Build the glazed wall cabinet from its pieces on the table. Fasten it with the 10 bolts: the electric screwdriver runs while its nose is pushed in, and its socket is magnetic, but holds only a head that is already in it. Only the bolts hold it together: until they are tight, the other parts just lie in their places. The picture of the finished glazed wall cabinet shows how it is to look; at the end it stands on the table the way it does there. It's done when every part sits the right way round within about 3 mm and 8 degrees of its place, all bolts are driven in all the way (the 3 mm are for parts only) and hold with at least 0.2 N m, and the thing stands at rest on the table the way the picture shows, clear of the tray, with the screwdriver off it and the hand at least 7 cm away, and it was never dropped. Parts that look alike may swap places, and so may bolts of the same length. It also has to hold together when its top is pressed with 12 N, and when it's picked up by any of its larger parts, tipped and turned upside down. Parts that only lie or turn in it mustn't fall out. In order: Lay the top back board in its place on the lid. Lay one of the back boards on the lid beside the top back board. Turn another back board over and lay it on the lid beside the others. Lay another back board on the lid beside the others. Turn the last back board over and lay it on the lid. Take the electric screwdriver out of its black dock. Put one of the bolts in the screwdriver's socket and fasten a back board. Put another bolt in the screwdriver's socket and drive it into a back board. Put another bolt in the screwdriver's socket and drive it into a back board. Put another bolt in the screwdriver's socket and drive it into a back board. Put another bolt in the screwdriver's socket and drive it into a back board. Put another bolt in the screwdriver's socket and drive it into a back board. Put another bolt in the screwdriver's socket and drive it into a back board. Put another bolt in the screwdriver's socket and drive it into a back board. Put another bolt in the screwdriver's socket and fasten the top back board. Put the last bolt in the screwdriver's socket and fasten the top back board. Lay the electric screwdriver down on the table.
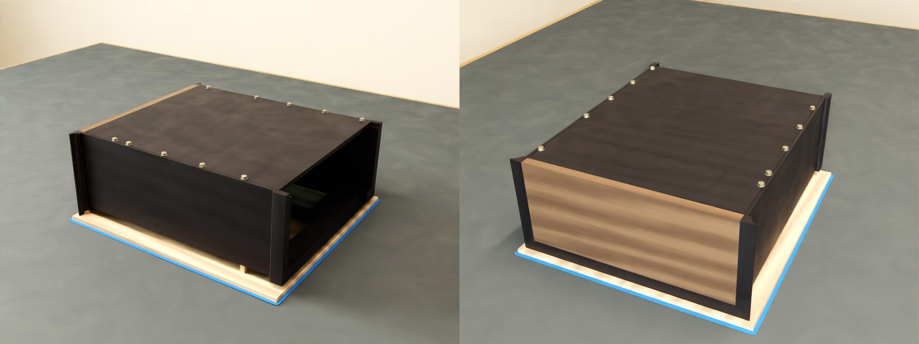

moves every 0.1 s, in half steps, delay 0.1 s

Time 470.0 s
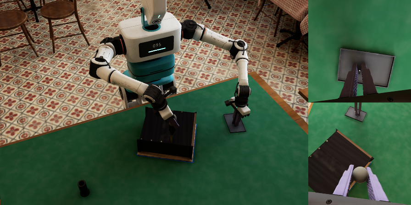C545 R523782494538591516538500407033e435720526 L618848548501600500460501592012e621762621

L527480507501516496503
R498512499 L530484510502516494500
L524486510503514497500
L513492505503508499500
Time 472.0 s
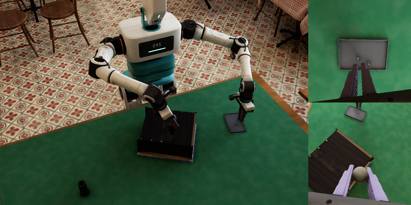C545 R523783494539591515538500407033e434721526 L625842550504600501473500596010e622759623

hold
hold
hold
hold
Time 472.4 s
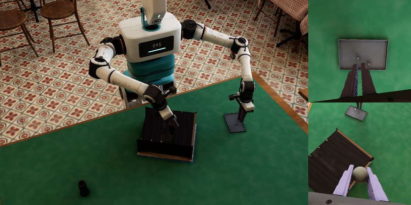C545 R523783494539591516538500407033e434721526 L625842550504600501473500596010e622759623

R498508499
R498502499
R498500499
hold
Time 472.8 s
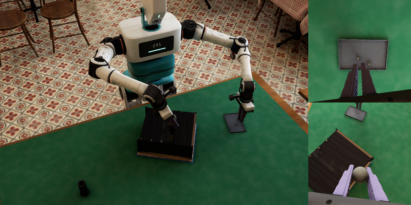C545 R523783494539591515538500407033e434720526 L625842550504600501473500596010e622759623

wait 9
R499504497
R499498497 L497506497500502500500
R499490497 L495514496500504500500
R500480500 L492520497501506498500
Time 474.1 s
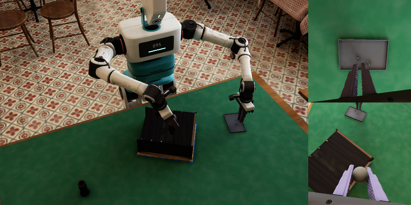C545 R523782494539591516538500407033e434720526 L624842550504600501474500596010e622760623

R500466500 L491520497501506498500e497500490
R501466503 L492516497
R500476500 L499512497
R500486500 L500510500
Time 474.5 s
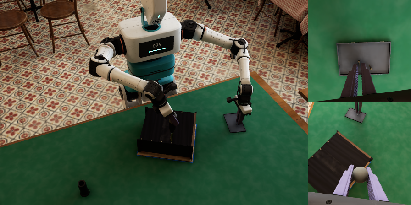C545 R523777494538591515538500407033e435718526 L623846549505600501477500597010e621760621

R500492500 L500508500
L500506500
L500506500
L500506500
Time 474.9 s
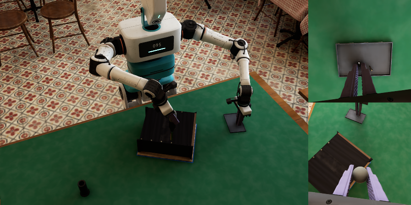C545 R523776494539591515538500407033e435717527 L623848549504600501477500597010e621761621

L501506503
hold
hold
L501506503500500500490
hold
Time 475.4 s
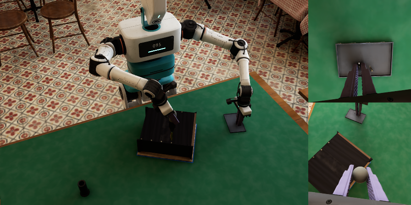C545 R523776494539591515538500407033e435717527 L623849549504600500477501597010e621761621

hold
hold
hold
hold
hold
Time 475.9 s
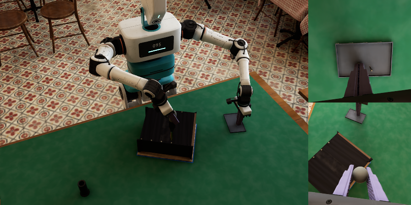C545 R523776494539591515538500407033e435717527 L623849549504600500477501597001e621761621

hold
hold
hold
hold
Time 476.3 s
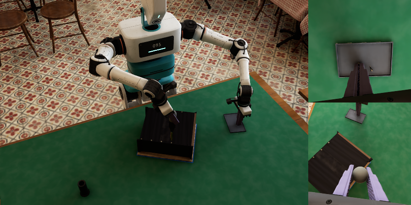C545 R523776494539591515537500407033e435717527 L623849549504600500477501597001e621761621

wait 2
L498488499
L496460499501500503500
L484430497499502515500
L466414495499504529500
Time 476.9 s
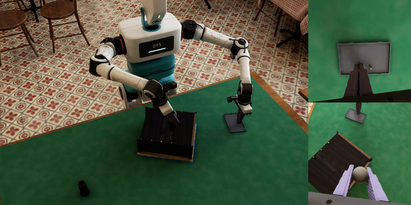C545 R523776494539591516538500407033e435718527 L622843549502600501477500597001e622760621

L453410490499506540500
L443410489500506544500
L429420484497506546500
L417436478495506545500
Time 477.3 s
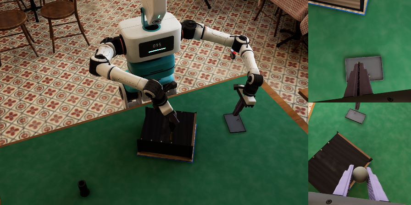C545 R523776494539591515538500407033e435717527 L611823547473596499482495598001e622755622

L405456476495506545500
L395476475497506546500
R504492512 L391488478495504545500
R511482529 L394492481494504542500
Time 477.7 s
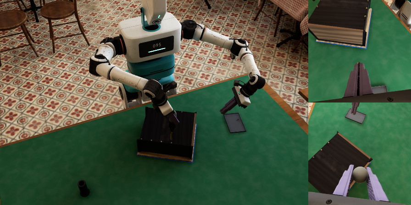C545 R523776494538591515537500407033e435717527 L589815541442581499489493599001e620758617

R521470551e496470511 L396492482494504542500
R528464567 L396492477494504542500
R531462576 L394492477492502542500
R531462582 L391492478492502542500e474546483
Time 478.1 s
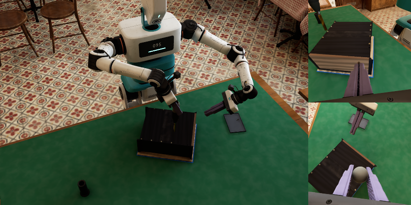C545 R528769506539591515537499407033e434712529 L565813537419558498494495600001e616767613

R531462584 L391490480494502542500
R532462581 L395488479493500540500
R531466570 L413488481493500533500
R525472557 L435488486495500526500
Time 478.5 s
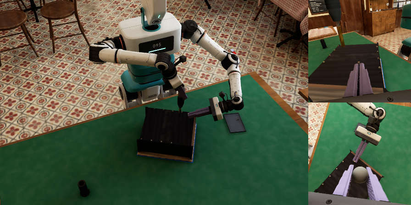C545 R535761524539591515537500407033e436705533 L541811532405531497496499600001e609778608

R516486539 L461490491499500516500
R508504520501500498500 L484496497
R502508507
R499504502
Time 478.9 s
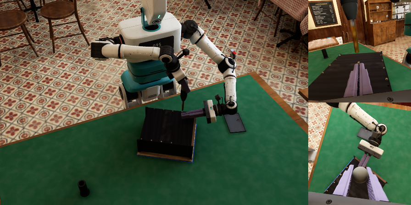C545 R538760531539591515537500407033e438701534 L534809530402521497497500600001e605783606

hold
hold
L500500500
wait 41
R496508499
R492520497
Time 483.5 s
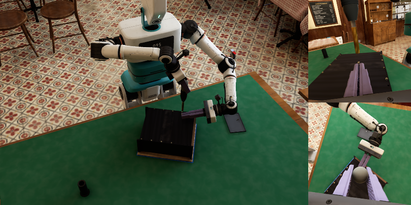C545 R538761532539591515537500407033e438702534 L534809530402521497497499600001e605783606

R494522498
R498518499
R500514500
R500508500
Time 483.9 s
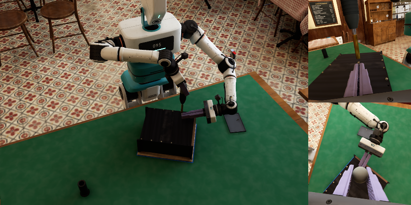C545 R537765531539591515537500407033e437703533 L534809530402521497497499600001e605783606

R500504500
R500504500
R500504500
R497506501
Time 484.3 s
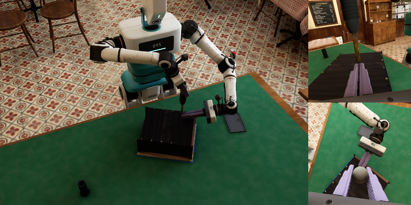C545 R537767531539591515537500407033e437704533 L534809530402521497497500600001e605783606

R497506501 L500498500
R497508501
R500510500
R500512500
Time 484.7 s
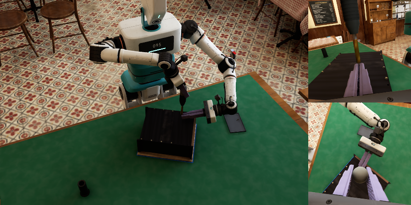C545 R537768531540590515537499407033e436704533 L534810530402522497497499600001e605783606

R500512500 L498494499498500506500
R500512500 L497492501499500508500
L496492501500500513500
L496494499498500518500
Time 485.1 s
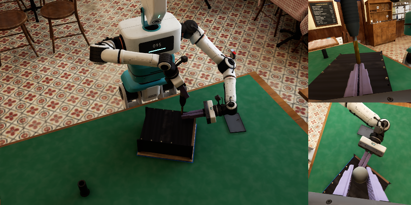C545 R538769531540590516537500407033e437705532 L534810530402520497497499600001e604783606

L498496499497500520500
L497496501499500521500
L497494501499500515500
hold
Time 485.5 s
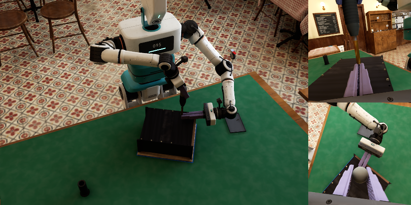C545 R537769531539591516537500407033e437705532 L534810530400507497497500600002e600787605

R500500500 L500496500
R500496500
R500496500
hold
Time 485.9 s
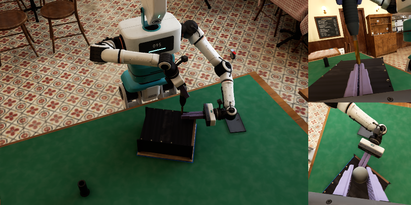C545 R538768531539591516537500407033e437705532 L534809530400505497497500600001e600788605

hold
hold
hold
hold
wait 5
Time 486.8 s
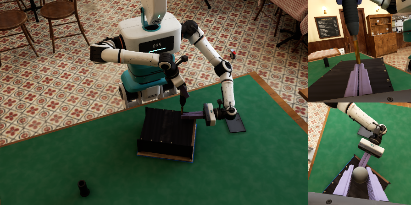C545 R538768531539591516537500407033e437705532 L534809530400504497497500600001e600788605

hold
hold
L500500500500500500514
L500500500500500500509
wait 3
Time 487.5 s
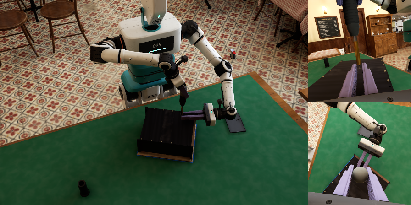C545 R537769531539591515537500407033e437705532 L534809530400504497497500600014e600788605

hold
hold
L501502503
L506502502
R500494500 L518500502
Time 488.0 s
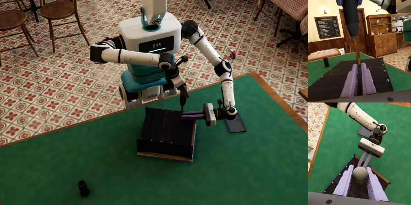C545 R538769531539591516538500407033e437705532 L534809530400504497497500600010e600788605

R498492499 L534498501
R499476502 L539498505514498496500
R501458504 L537502508532498488500
R506460513 L542504514549496481500
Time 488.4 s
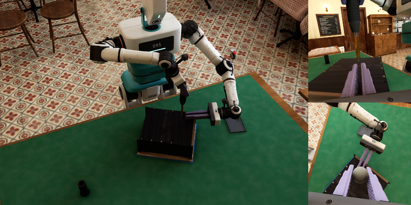C545 R538765531539591516537500407033e437704533 L541810531400507496496492600009e602786606

R511482523 L551506517563490477500
R518512540 L555508519568486474500e545450524
R522534554e520490509 L555510519568484473500
R523546556 L555508519568480474500
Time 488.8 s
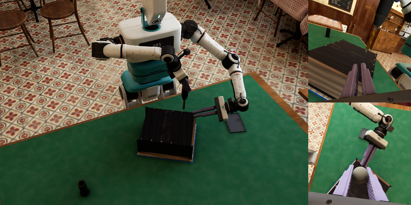C545 R541764538539591515537499407033e439701535 L552811535404527496482449584009e610778610

R522546552 L557506519568474474500
R517538537 L559506520566470474500
R510530520 L561508521564468473500
R503518510 L559510520562464473500
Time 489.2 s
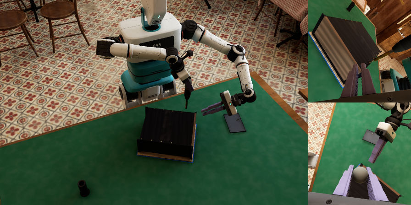C545 R545774548539591515537499407033e444700536 L565812539412548496455422543009e617767615

L556510521560462474500
L559508520557458475500
L561506519555454474500
L562506517553452474500
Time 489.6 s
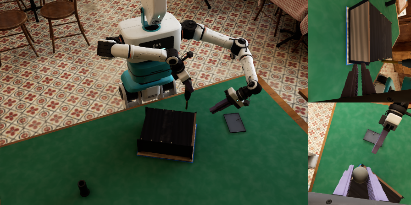C545 R545776549539591515537500407033e445701536 L578814544425566496435425490009e621759619

L562504517551448473500
L559504518547446474500
L557504517543444472500
L556508517541442474500e506468515
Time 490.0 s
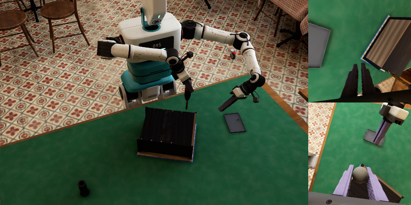C545 R545776549539591515537500407033e445701536 L592815548441581497437452439009e623752623

R500498500 L554512514537440472500
L552518514532436473500
R500498500499500502500 L549526512531434472500
L544534513526434473500
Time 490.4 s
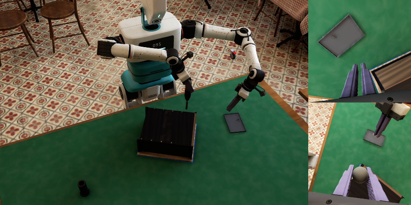C545 R546776549539591515537500407033e446700536 L604819550461592497469484406009e625746627

L542542512522432474500
L542546512520430473500
L539550511516430472500
L531548508510438476500
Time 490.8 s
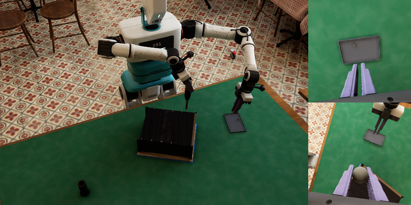C545 R546775549538591515537500407033e446700536 L613828553483598498520501402009e625745628

L527544509505446479500
L517546506503464486500e498504493
L508550503
L502536501501498498500
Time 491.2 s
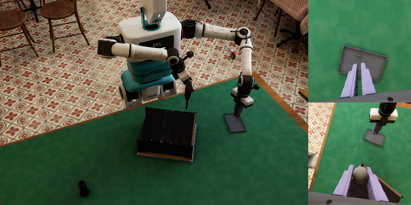C545 R546775548539591515537500407033e446700536 L618839554496600498551500414009e625747627

L500514500
hold
hold
hold
hold
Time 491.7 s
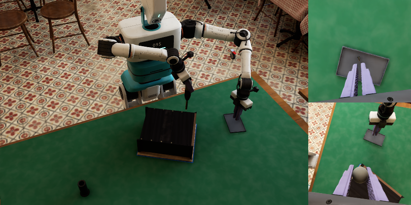C545 R546776548539591515537500407033e446700536 L618842554497600498551500414009e624748626

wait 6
R498506499 L501506503
R498514499 L505512504
R499514497 L507516504
R501508498 L506518502
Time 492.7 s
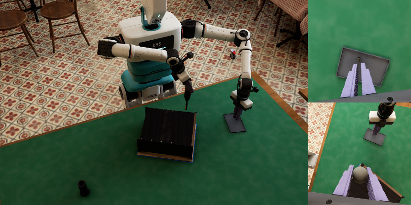C545 R545777548539591515537500407033e446700535 L619843555497600498551500414009e624749626

R500504500 L504516501
R500504500 L502510501
R500504500 L500508500
L498508499
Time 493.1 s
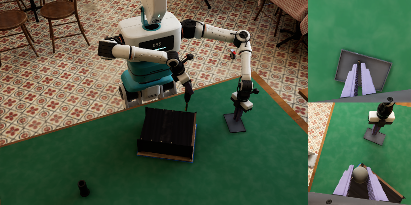C545 R546779548539591515537500407033e446701535 L620847555497600498551500414009e624750626

R498502499 L500506500
L502506501
R498502499 L500506500
R499504502 L500506500
